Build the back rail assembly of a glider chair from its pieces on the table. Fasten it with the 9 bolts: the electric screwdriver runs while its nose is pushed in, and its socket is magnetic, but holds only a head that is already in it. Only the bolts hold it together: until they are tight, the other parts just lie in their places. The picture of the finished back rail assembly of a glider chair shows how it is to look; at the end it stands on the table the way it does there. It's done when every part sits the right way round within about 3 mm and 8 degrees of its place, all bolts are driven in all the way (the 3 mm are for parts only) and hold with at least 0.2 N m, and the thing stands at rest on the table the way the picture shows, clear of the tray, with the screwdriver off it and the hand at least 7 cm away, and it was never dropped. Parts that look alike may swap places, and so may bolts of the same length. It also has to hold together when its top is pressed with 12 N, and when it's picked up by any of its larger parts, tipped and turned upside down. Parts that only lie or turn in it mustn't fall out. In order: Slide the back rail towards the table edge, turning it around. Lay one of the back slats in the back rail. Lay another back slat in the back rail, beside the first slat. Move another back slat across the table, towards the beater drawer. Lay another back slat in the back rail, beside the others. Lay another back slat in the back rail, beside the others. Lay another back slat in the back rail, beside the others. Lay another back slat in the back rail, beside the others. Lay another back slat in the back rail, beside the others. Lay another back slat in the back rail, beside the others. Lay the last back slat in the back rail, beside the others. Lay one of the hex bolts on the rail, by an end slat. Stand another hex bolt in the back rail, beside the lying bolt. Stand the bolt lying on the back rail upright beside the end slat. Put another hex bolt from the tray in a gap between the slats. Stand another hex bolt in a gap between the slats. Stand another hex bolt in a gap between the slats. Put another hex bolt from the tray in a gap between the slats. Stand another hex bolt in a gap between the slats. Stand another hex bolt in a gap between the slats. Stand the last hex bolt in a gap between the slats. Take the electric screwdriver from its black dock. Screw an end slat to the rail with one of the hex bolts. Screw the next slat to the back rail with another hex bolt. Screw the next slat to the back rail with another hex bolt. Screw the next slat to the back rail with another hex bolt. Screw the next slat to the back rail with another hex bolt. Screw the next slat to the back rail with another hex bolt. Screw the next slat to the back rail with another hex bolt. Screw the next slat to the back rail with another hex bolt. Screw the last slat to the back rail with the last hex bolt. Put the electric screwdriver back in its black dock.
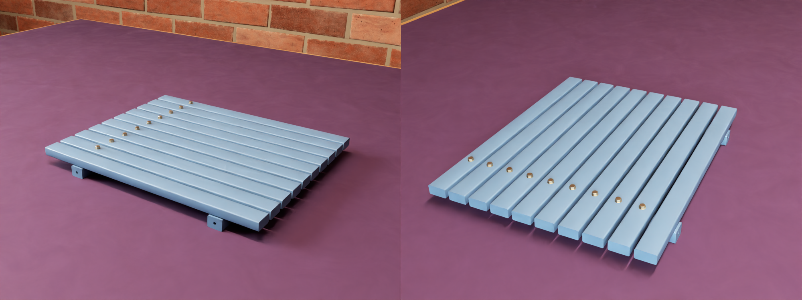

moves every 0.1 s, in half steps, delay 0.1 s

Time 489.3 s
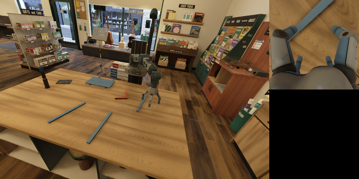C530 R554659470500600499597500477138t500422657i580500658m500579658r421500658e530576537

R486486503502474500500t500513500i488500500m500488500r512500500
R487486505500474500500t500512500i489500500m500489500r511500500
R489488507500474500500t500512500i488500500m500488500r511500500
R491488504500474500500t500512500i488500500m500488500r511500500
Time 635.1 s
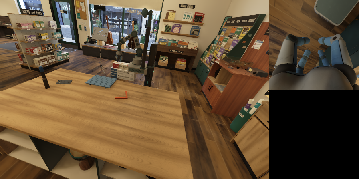C530 R445646731500600501452501412046t500468657i532500657m500532657r468500658e501536726

B546500496
B551500496
B555500496
B559499496
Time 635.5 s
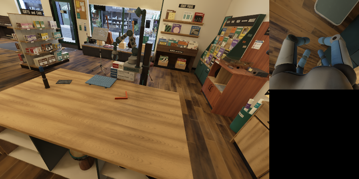C530 R426646736500600501451501413046t500468657i532500657m500532657r468500658e482536731

B563499496
B566499498
R498500499 B568499499
R498500499500498500500 B570499499
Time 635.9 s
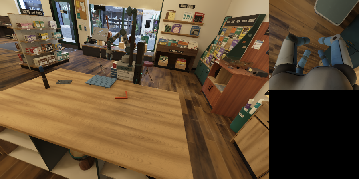C530 R400646743500600501451501413046t500468657i532500657m500532657r468500658e456536737

B571499500
R498500499 B571499501
B571500501
R500500498 B570500501
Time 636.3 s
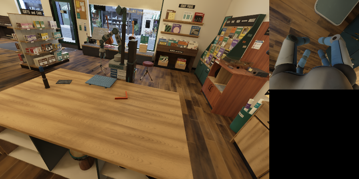C530 R369646750500600501451501413046t500468657i532500657m500532657r468500658e425536745

B568500501
B565500500
B562500500
B559500500
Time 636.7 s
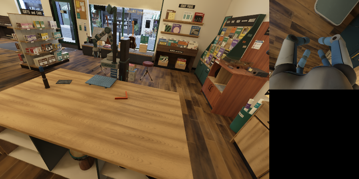C530 R339646757500600501451501413046t500468657i532500657m500532657r468500658e395536752

B555500500
B550500500
B545500500
B539500500
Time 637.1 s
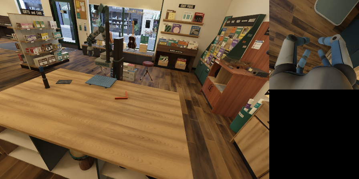C530 R315646762500600501451501413046t500468657i532500657m500532657r468500658e371536757

B533500500
B527500500
B520500500
B513500500
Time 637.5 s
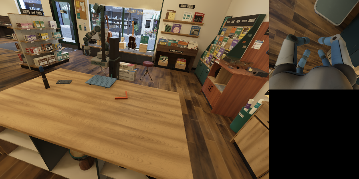C530 R299646766500600501451501413046t500468657i532500657m500532657r468500658e355536761

B507500500
B502500502
R499500496 B501500507
R496500491500496500500 B501500515
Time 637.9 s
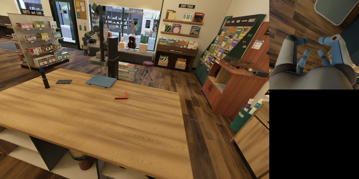C530 R297646767500600501451501413046t500468657i532500657m500532657r468500658e353536762

R490500484500494500500 B502500522
R489500480500494500500 B503500529
R490500480500494500500 B504500534
R490500479500494500500 B504500540
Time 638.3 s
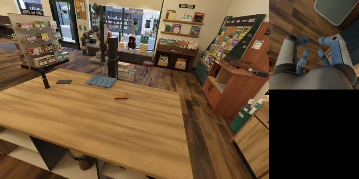C530 R292646759500600501460500409046t500468657i532500657m500532657r468500658e348536759

R493500481500494500500 B505500546
R494500481500494500500 B506500551
R495500482e497506492 B506500556
R495500484500496500500 B507500561
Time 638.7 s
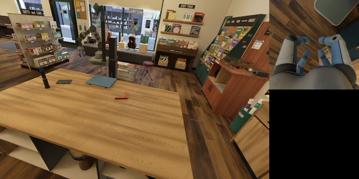C530 R282646738500600501480501402046t500468657i532500657m500532657r468500658e336537749

R500498484500494500500 B507500566
R497500484 B508500570
R500500484500496500500 B508500573
R500500486500496500500 B509500576
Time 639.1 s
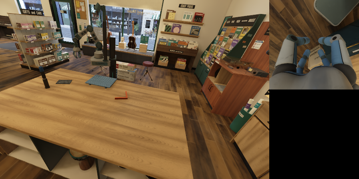C530 R277646717500600501500501400046t500468657i532500657m500532657r468500658e329537740

R501500488500496500500 B509500579
R501500490 B509500582
R501500490500498500500 B509501584
R501500492 B510501584
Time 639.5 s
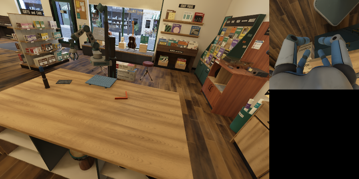C530 R277646685500600501529501404046t500468657i532500657m500532657r468500658e318537720

R500500496500498500500 B510501584
B509501583
B509501583
B509501581
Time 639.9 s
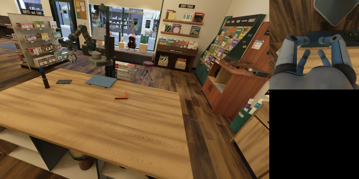C530 R283646660500600501551501414046t500468657i532500657m500532657r468500658e315537707

R497500503 B509501579
R497500506500502500500 B509501577
R495500507 B509501574
R495500506500504500500 B508500570
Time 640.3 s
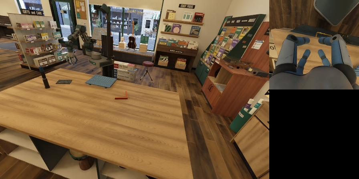C530 R297646635500600501572501431046t500468657i532500657m500532657r468500658e316537687

R493500507 B507500565
R492500510500504500500 B507500561
R489500509500504500500 B507500557
R488500508500504500500 B506500552
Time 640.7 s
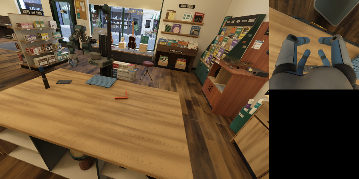C530 R309646621500600501583501444046t500468657i532500657m500532657r468500658e319537675

R487500510500504500500 B505500546
R485500510500506500500 B504500540
R482500509500506500500 B504500533
R482500510500506500500 B503500527
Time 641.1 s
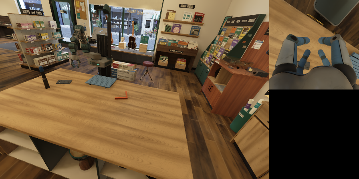C530 R318646613500600501588501452046t500468657i532500657m500532657r468500658e321537669

R483500511500506500500 B502500521
R482498511500506500500 B502500514
R480500511500506500500 B501500507
R480500509500506500500
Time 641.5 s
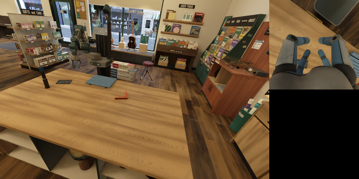C530 R319646611500600501589501454046t500468657i532500657m500532657r468500658e322536668

R484500510
R489500507500504500500
R493500504
hold
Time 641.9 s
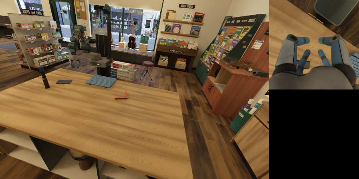C530 R316646613500600500587500451046t500468657i532500657m500532657r468500658e321536669

hold
hold
hold
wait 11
B504500500
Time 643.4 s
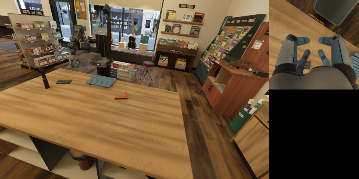C530 R315646613500600501587501451046t500468657i532500657m500532657r468500658e321536669

B515500498
R498502499 B527500496
R495502497 B532500496
R496500501500502500500 B526500497
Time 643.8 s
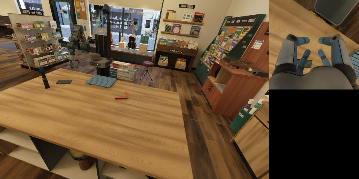C530 R313646608500600500587501450046t500468657i532500657m500532657r468500658e319536663

hold
R503498503500500500500
R505498503
hold
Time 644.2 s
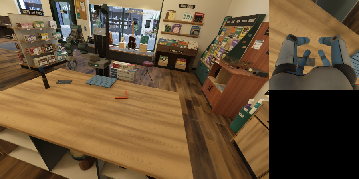C530 R311646602500600501586501449046t500468657i532500657m500532657r468500658e317536657

hold
R500500500
hold
hold
